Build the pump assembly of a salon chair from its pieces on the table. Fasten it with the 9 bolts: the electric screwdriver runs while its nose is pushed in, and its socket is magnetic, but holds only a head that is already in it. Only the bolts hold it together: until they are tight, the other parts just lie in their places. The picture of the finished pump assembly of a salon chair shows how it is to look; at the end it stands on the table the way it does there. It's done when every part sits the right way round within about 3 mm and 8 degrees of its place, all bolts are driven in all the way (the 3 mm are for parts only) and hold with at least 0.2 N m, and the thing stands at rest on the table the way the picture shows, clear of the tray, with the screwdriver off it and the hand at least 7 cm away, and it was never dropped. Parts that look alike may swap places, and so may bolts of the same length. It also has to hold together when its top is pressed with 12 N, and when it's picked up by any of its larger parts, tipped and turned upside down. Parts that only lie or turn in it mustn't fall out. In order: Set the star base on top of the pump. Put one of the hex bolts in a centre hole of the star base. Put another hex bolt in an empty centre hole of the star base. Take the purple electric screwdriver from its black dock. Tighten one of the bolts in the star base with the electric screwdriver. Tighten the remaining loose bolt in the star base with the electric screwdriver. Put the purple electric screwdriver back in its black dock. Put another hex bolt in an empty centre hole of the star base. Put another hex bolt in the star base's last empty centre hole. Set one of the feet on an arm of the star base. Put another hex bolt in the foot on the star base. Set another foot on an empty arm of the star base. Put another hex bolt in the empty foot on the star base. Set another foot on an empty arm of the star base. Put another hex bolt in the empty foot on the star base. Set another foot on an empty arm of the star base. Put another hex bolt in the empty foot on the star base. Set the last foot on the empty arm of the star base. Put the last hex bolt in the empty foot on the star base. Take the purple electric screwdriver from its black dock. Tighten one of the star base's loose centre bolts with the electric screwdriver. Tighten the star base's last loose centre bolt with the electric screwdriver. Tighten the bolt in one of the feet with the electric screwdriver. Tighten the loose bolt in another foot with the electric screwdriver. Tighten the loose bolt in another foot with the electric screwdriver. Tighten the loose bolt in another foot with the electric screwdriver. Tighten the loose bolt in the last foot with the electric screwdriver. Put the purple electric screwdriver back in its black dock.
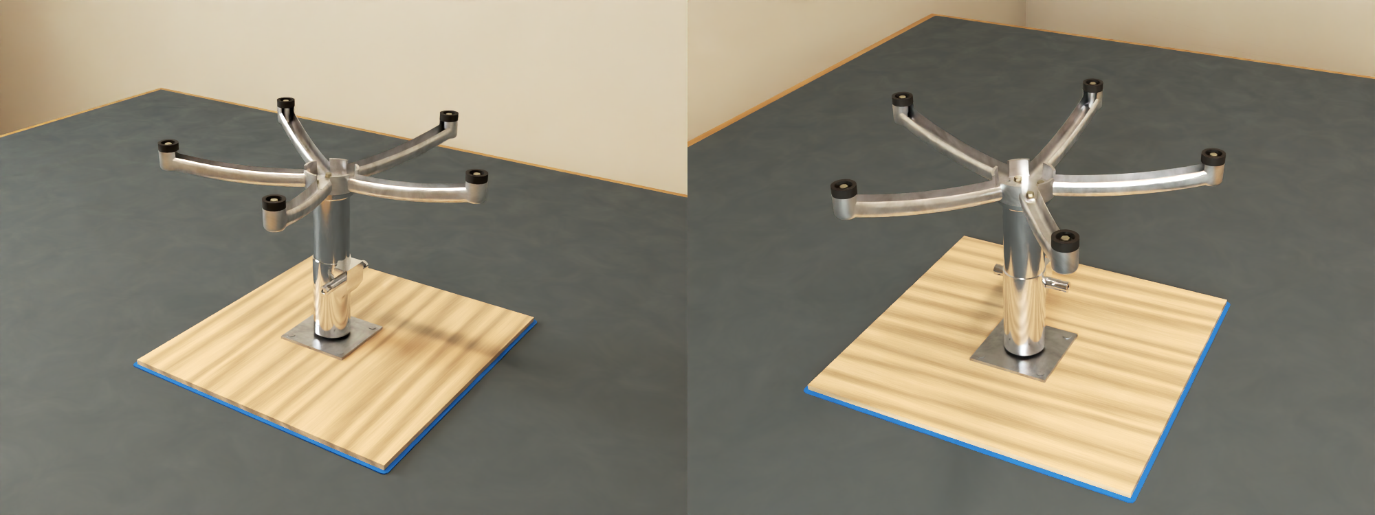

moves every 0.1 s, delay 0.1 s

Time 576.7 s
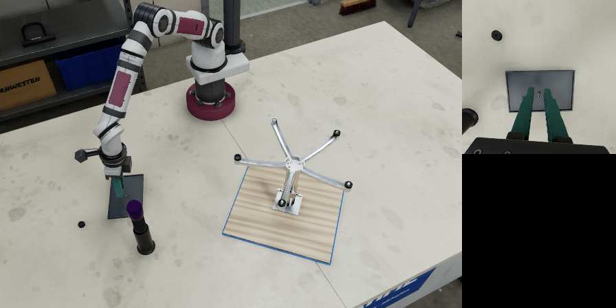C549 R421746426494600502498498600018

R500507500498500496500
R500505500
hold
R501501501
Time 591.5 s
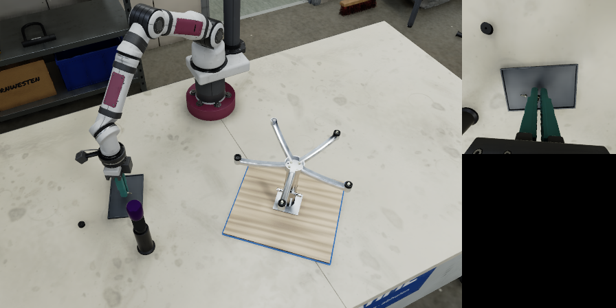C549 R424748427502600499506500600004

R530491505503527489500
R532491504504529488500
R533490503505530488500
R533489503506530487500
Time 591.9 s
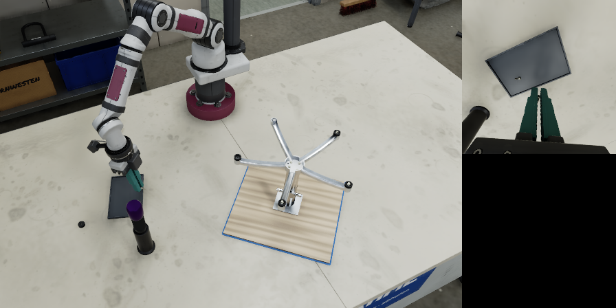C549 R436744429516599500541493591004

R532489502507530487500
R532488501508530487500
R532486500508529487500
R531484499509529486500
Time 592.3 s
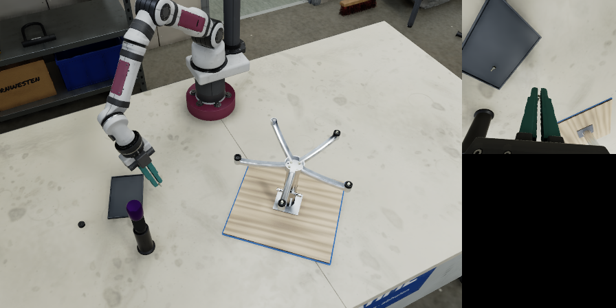C549 R450739430533595498574476563004

R530484498510528486500
R530484498511528485500
R530482497511528485500
R529480496512527485500
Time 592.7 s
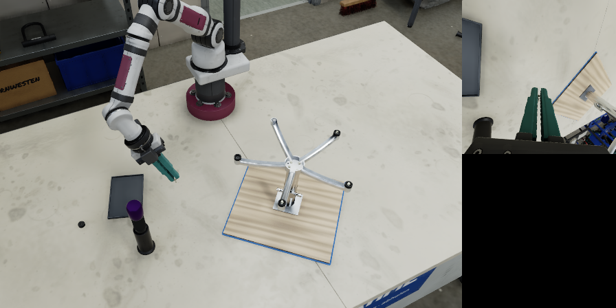C549 R463732429549587494585454524004

R527480495513526485500
R526479494514526484500
R526478494514525484500
R525477493514524483500
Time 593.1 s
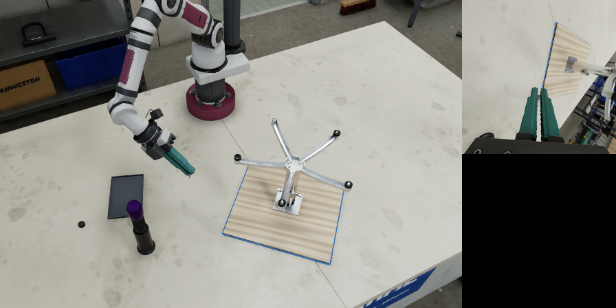C549 R474724427562577487575436481004

R523476492515524483500
R522476491516524482500
R521475491516523482500
R519474492516522481500
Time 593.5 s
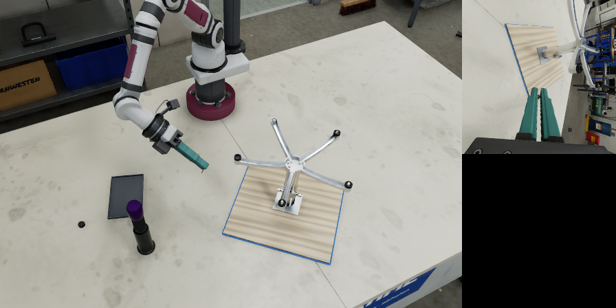C549 R484714424573564478545430444004

R517473492516521481500
R515474491517520481500
R513474490517519480500
R511477489517519479500
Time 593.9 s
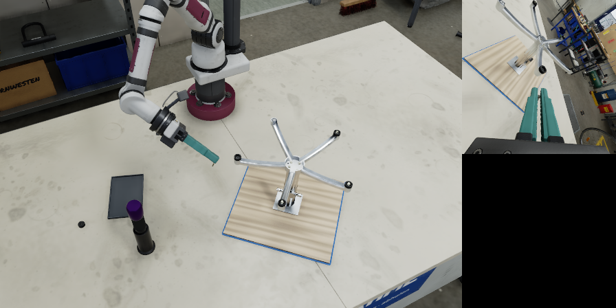C549 R492703420580550468505441419004

R510481490517518479500
R510485490517517478500
R508489490517516478500
R506493491515515480500
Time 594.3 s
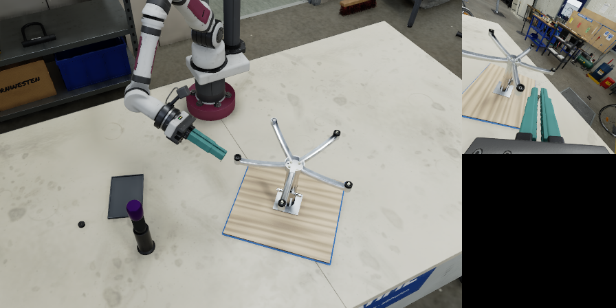C549 R496694416583534457467468411004

R505498495512512483500
R504503499509508487500
R504506502505505492500
R504507504503503497500
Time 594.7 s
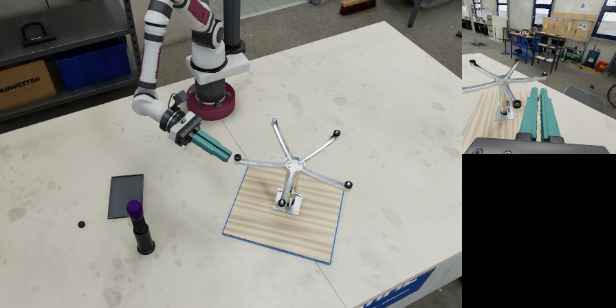C549 R499693414582522447447496415004

R503506504
R502503502500499500500
R501502501
hold
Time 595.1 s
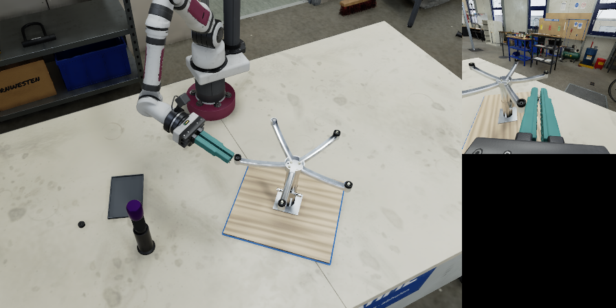C549 R500696415581521446445499417004

R500500500
hold
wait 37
R501500502
R503501505
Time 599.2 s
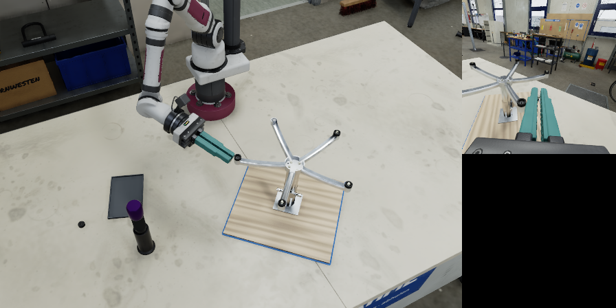C549 R500696415582521446445499416004

R505501508
R506501510
R507501511
R506502510
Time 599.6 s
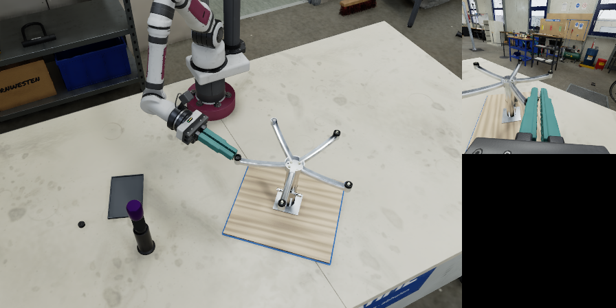C549 R502696419582521446445499417004

R504502508
R503503506
R503503502
R503503500
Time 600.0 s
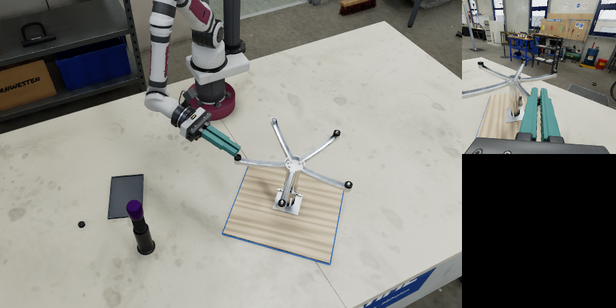C549 R504697422582521446445499416004

R502503500
R501502500
R501502499
hold
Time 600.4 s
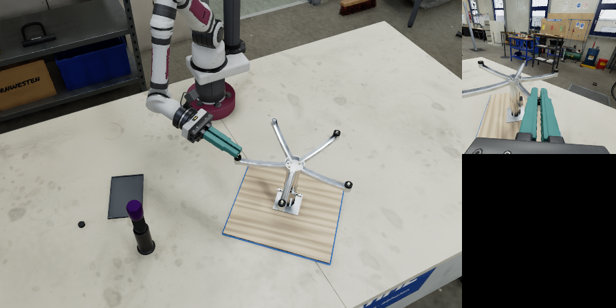C549 R505698422582521446445499416004

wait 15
R500501500
hold
R500501500
R500501500
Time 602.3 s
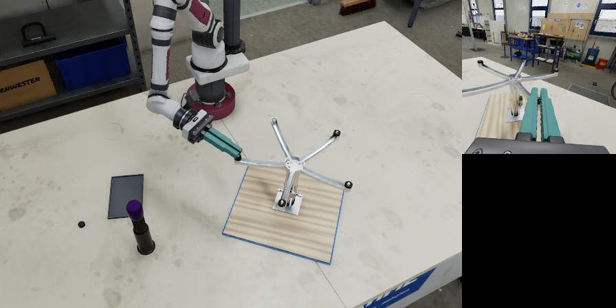C549 R505699421582521446445499416004

R500502500
R500502500
hold
R501501500
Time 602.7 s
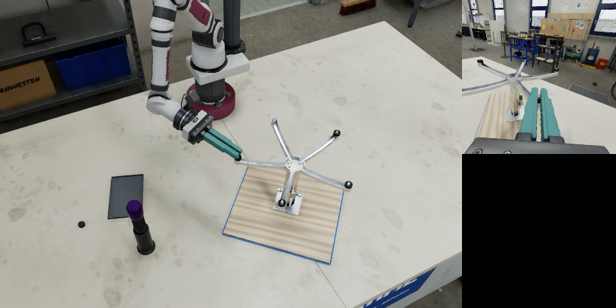C549 R505700421582521446445499416004

hold
hold
R500501500
hold
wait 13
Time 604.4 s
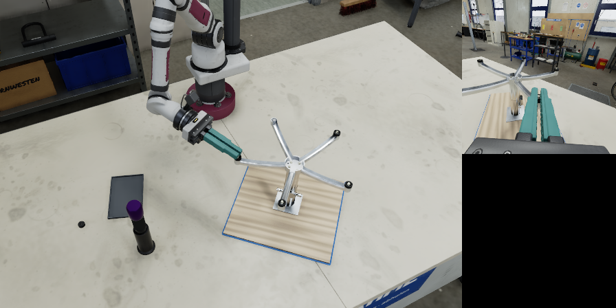C549 R505700421582521446445499416004

hold
hold
hold
hold
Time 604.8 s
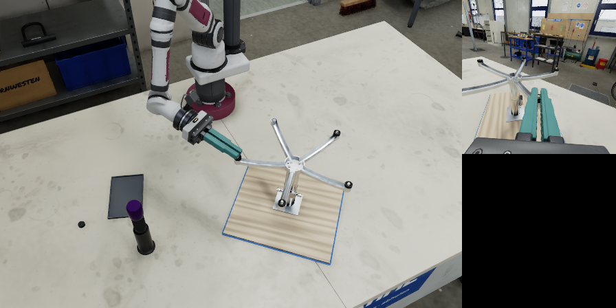C549 R505700421582521446445499416004

hold
hold
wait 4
R499501500
R499501501
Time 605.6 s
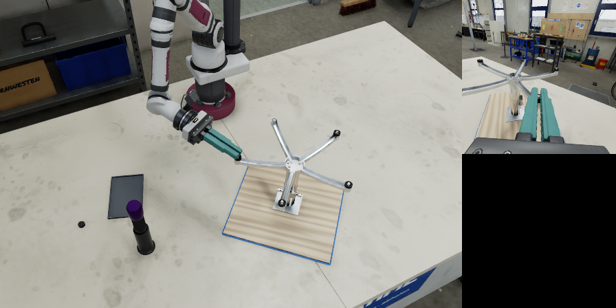C549 R505700421582521446445499416004

hold
R498501501
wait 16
R499501501
R500500500500500501515
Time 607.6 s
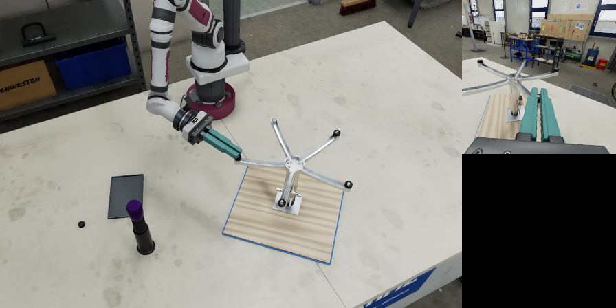C549 R505700421582520446445499416004

R500500500500500501505
hold
hold
hold
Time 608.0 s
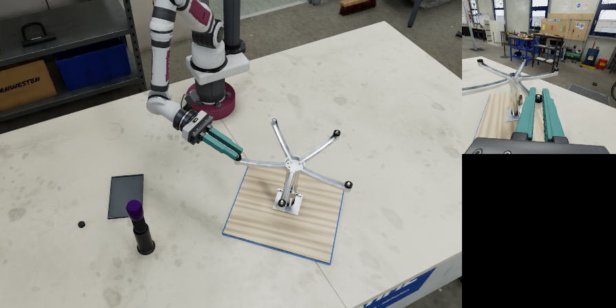C549 R505700421582521446445499416009

hold
hold
hold
hold
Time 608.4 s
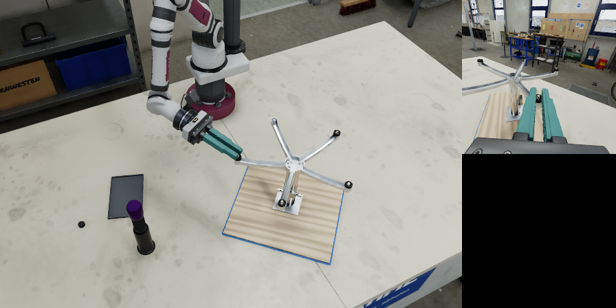C549 R505700421582521446445499416009

hold
hold
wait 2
R500499500
R500498500
